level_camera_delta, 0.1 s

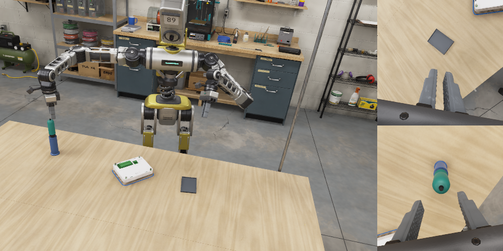R -624 791 1404, 0 100 0, -48 0 88, 54. L 146 720 1390, -15 86 -49, -37 41 83, 11. Base. Camera 1036, 5 49 87, 100 -9 0

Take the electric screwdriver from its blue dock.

R501500500500500500500 L528487511514467512500 B500500500
